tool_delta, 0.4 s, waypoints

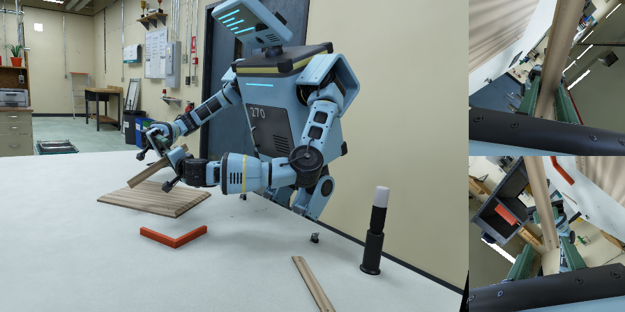R -220 235 1202, 54 0 -84, 41 87 27, 48. L -205 259 1126, -54 3 84, -44 -86 -25, 30. Base. Camera 419, 1 20 98, 100 -6 0

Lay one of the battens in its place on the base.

R494490439500500500500 L504470509537524500471 B500500500
